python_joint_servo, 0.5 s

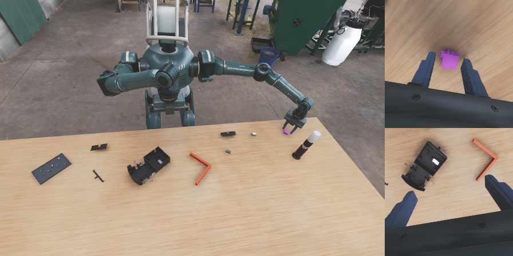R joints 110 9 -74 63 -80 115 -120, 493 -33 321, 0 0 -100, 0 100 0, 110. L joints 102 76 -122 45 -73 78 90, 372 707 30, 0 -1 -100, 83 56 0, 42. Torso joints 275. Base. Camera 1002 -57 863, -64 15 -75, 16 99 6
right.servo_j([1.914, 0.151, -1.294, 1.105, -1.393, 2.007, -2.101])
right.gripper.move(0.110)
left.servo_j([1.774, 1.333, -2.132, 0.781, -1.270, 1.355, 1.568])
left.gripper.move(0.042)
torso.move(0.275)
base.move(0.000, 0.000, 0.000)

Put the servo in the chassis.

left.servo_j([1.719, 1.321, -2.132, 0.765, -1.232, 1.315, 1.560])
left.gripper.move(0.045)
